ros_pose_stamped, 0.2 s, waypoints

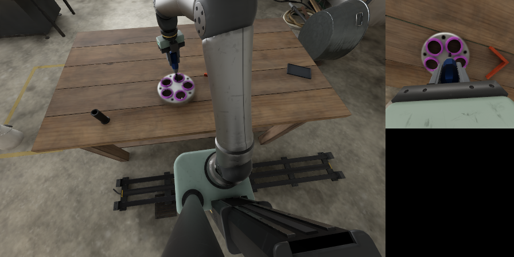R 570 160 176, 0 -1 -100, 34 -94 1, 33. Base. Camera -9 142 631, 40 -5 -91, -13 -99 0
pose: {position: {x: 0.5696, y: 0.1603, z: 0.1757}, orientation: {x: 0.985, y: 0.174, z: 0.000, w: 0.005}}
gripper: {position: 0.0333}
base: {forward: 0.0000, left: 0.0000, turn_left: 0.000}

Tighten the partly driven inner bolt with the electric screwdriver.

pose: {position: {x: 0.5695, y: 0.1594, z: 0.1687}, orientation: {x: 0.985, y: 0.174, z: -0.002, w: 0.005}}
gripper: {position: 0.0233}
base: {forward: 0.0000, left: 0.0002, turn_left: 0.000}
